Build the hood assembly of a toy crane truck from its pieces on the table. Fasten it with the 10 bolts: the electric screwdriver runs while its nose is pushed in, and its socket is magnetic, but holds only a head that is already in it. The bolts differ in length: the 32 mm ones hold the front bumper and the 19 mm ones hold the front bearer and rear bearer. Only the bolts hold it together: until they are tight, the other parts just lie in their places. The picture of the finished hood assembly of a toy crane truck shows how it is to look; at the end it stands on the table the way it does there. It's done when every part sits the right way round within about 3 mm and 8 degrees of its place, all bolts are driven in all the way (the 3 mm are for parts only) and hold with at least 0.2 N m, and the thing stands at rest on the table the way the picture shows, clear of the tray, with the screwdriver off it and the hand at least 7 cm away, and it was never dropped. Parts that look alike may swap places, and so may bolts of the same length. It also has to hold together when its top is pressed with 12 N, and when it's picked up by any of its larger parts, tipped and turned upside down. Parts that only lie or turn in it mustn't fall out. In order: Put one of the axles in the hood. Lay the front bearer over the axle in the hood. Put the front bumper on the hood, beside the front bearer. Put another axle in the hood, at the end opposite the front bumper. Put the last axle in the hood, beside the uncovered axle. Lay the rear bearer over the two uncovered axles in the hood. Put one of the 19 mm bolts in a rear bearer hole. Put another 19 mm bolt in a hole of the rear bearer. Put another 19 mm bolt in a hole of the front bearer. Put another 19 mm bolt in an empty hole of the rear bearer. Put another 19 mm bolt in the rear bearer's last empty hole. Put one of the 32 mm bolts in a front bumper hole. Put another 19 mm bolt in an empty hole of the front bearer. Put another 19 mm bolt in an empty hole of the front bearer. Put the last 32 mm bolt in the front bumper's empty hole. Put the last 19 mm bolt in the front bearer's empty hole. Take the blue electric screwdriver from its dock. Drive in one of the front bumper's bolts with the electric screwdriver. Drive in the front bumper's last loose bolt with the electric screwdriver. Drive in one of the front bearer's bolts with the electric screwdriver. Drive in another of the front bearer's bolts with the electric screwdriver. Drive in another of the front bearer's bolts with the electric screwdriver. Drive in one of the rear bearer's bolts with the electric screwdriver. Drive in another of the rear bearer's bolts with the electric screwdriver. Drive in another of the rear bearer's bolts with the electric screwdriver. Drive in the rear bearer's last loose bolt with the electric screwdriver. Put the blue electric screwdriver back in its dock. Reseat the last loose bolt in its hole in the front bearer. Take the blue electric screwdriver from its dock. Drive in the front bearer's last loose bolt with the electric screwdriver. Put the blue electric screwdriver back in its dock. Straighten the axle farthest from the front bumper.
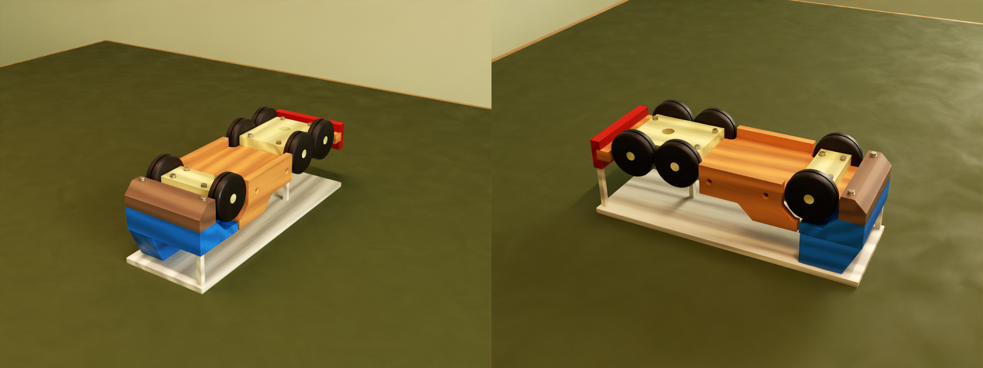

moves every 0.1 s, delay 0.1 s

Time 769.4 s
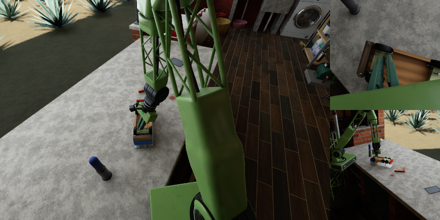C547 R460661364460588474443499582010e494492362 E492548

hold
hold
hold
hold
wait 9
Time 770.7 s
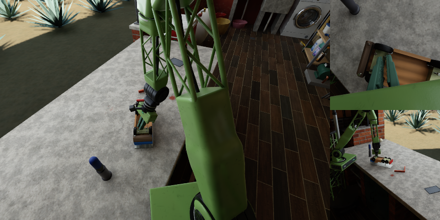C547 R460661364460588474443499582010e494492362 E492548

hold
hold
hold
hold
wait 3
